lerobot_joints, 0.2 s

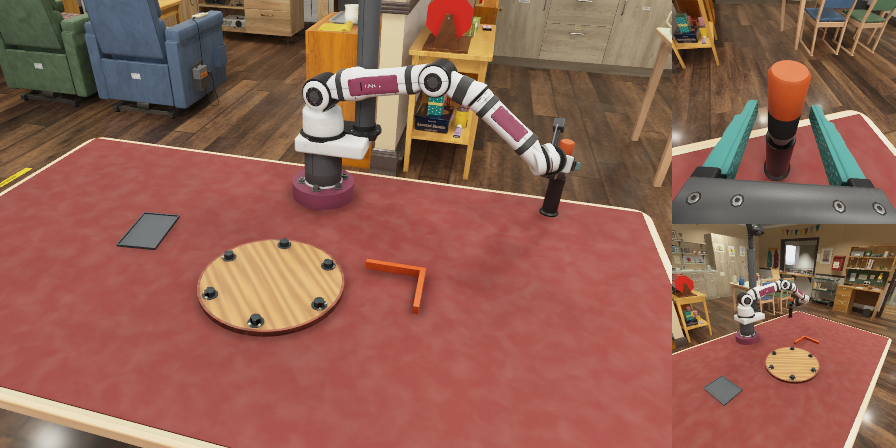R joints -76 69 56 49 86 34, -81 600 146, -87 32 -38, 34 94 0, 58. Camera 1225 368 724, -81 -22 -54, -27 96 1
{"j1.pos": -76.2, "j2.pos": 68.5, "j3.pos": 55.7, "j4.pos": 49.3, "j5.pos": 86.3, "j6.pos": 34.1, "grip.pos": 73}

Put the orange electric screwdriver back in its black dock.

{"j1.pos": -74.0, "j2.pos": 66.8, "j3.pos": 57.2, "j4.pos": 47.3, "j5.pos": 88.5, "j6.pos": 33.0, "grip.pos": 73}
